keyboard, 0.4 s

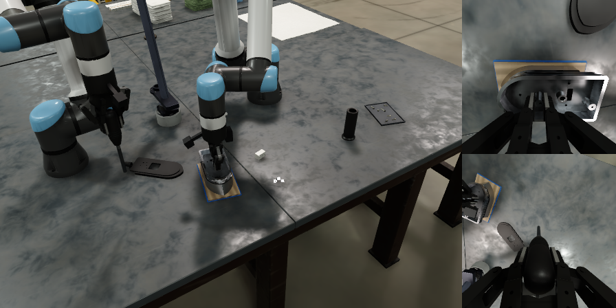R -339 548 846, -1 100 -1, -72 -1 -70, 35. L -86 791 962, -1 100 0, -26 0 97, 12. Camera 865, -3 62 78, 100 5 0

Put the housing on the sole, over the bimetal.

R> x35 L> f1 z14
